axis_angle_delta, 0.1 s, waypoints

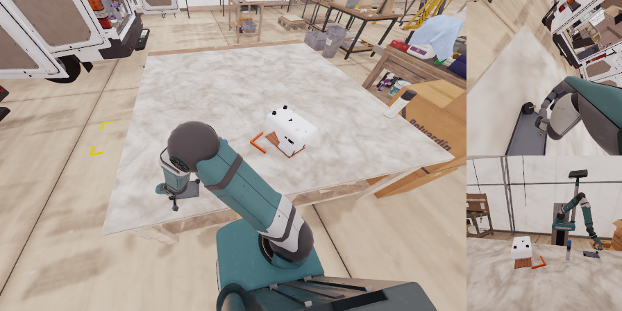R 382 423 45, 23 -8 -97, 33 94 0, 0, tips 17 38 106, 19 53 108, 7 43 75. Base. Camera 13 161 800, 59 -10 -80, -17 -99 0

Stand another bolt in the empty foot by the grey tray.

position: 0.0 0.0 0.0; rotation: 0.01 -0.58 0.81 0.7; thumb: 0.0 0.1 0.0; index: 0.1 -0.2 0.0; middle: 0.0 0.0 0.0
base: 0.0 0.0 -0.1
